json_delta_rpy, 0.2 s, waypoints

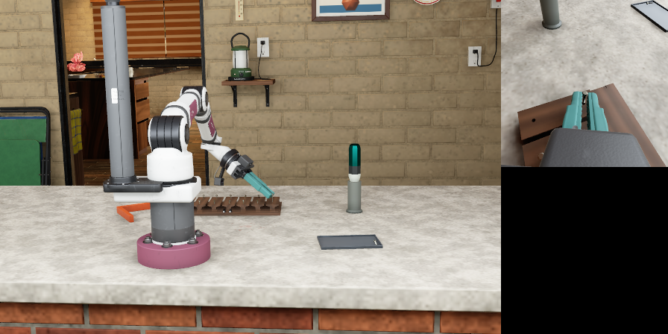R 454 -186 51, -33 -74 -58, -92 40 0, 6. Camera -1460 -347 487, 98 11 -18, 11 -99 -2

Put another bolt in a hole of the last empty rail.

{"arm": {"position": {"x": 0.0, "y": -0.1, "z": -1.9}, "grip": 0.00}}
